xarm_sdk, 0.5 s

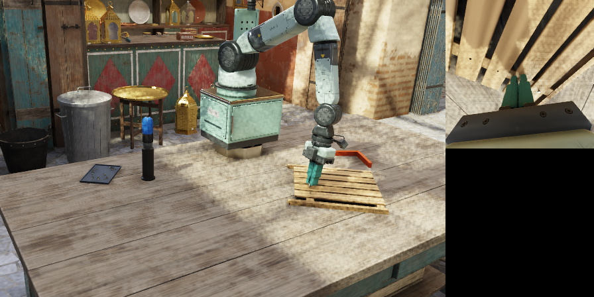R 429 -17 40, 0 -15 -99, 100 1 0, 6. Camera 1391 -1048 645, -77 54 -35, 56 83 4
arm.set_servo_cartesian([428.5, -16.8, 40.4, -179.9, 8.8, 90.3])
arm.set_gripper_position(55)

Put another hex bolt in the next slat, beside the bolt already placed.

arm.set_servo_cartesian([428.7, -15.3, 37.1, -180.0, 11.9, 90.3])
arm.set_gripper_position(1)
